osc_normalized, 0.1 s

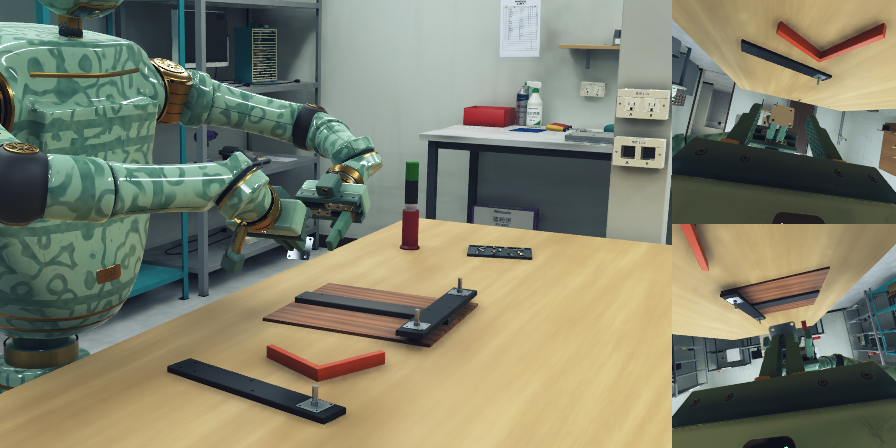R 483 41 187, -3 84 -54, -100 -5 -2, 7. L 480 101 181, 4 -87 -50, 100 4 0, 62. Base. Camera 1165 -1198 502, -43 88 -20, 89 45 2

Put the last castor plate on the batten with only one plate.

[-0.022, -0.034, -0.014, -0.056, -0.136, 0.104, 1.00, -0.012, 0.094, 0.039, 0.078, 0.005, 0.001, -0.13, 0.000, 0.000, 0.000]
